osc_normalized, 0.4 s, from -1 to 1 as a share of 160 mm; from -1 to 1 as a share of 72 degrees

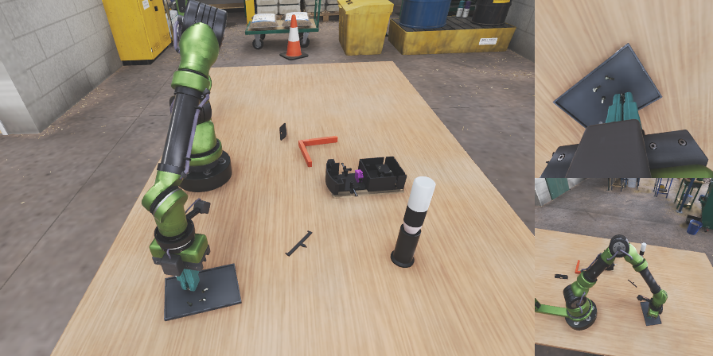R 54 -392 17, 0 0 -100, -99 16 0, 6. Camera 260 -793 579, -7 80 -60, 100 5 -5

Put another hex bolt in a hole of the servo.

[0.033, 0.009, 0.110, 0.000, 0.000, 0.013, 1.00]
